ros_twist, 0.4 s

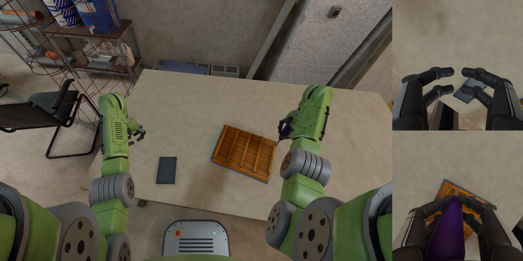R 534 -439 924, -2 1 -100, -99 -11 2, 8, tips 19 -19 145, 18 5 145, -18 5 145, -18 -20 145. L 513 301 912, 0 0 -100, 57 -82 0, 12, tips 19 14 131, 18 -14 131, -18 -14 131, -18 14 131. Base. Head 0 56. Camera 106 -1 1600, 56 0 -83, 0 -100 0

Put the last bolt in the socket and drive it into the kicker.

right_twist: {linear: {x: 0.001, y: 0.001, z: -0.007}, angular: {x: 0.00, y: 0.00, z: 0.00}}
right_gripper: {position: 0.000}
right_thumb: {thumb_x: 0.000, thumb_y: 0.000, thumb_z: 0.000}
right_index: {index_x: 0.000, index_y: 0.000, index_z: 0.002}
right_middle: {middle_x: 0.000, middle_y: 0.000, middle_z: 0.000}
right_ring: {ring_x: 0.000, ring_y: 0.000, ring_z: 0.000}
left_twist: {linear: {x: 0.000, y: 0.000, z: 0.000}, angular: {x: 0.00, y: 0.00, z: 0.00}}
left_gripper: {position: 0.011}
left_thumb: {thumb_x: 0.000, thumb_y: 0.000, thumb_z: 0.000}
left_index: {index_x: 0.000, index_y: 0.000, index_z: 0.000}
left_middle: {middle_x: 0.000, middle_y: 0.000, middle_z: 0.000}
left_ring: {ring_x: 0.000, ring_y: 0.000, ring_z: 0.000}
cmd_vel: {linear: {x: 0.000, y: 0.000}, angular: {z: 0.000}}
head: {pan: 0.00, tilt: 0.00}
